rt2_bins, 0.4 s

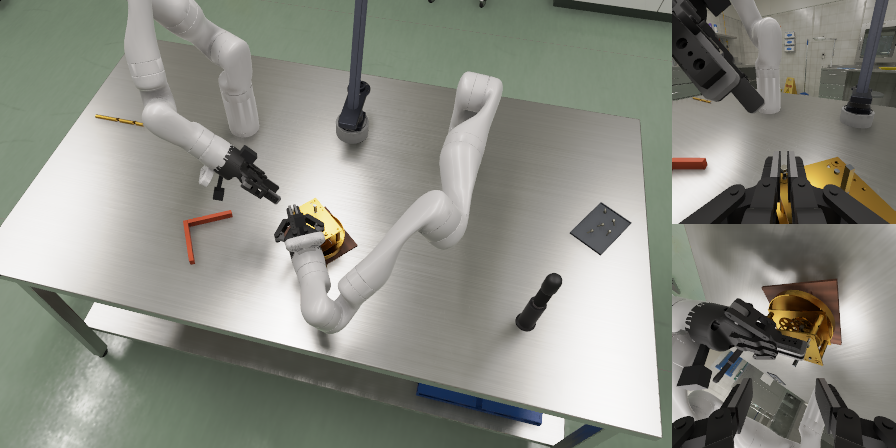R 404 -108 179, 2 77 -63, -79 -37 -48, 60. L 411 -53 111, -86 -50 -14, -50 87 0, 6. Camera 1139 258 1235, -54 -15 -83, -25 97 -1

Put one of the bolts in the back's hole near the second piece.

0 128 128 128 128 128 128 74 128 128 126 128 128 128 255
